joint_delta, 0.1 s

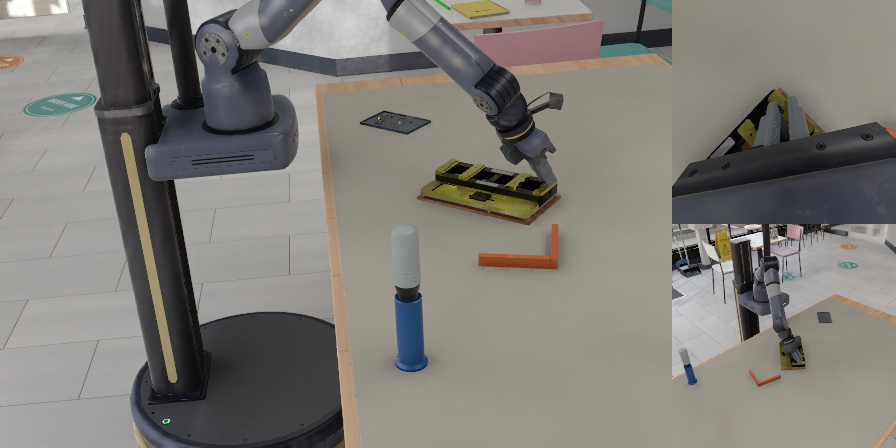R joints 30 66 64 40 37 -79, 650 -247 56, 47 16 -87, 34 -94 1, 13. Torso joints 513. Base. Camera 230 -1797 763, 1 90 -44, 100 -5 -8

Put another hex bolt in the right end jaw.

B500500500
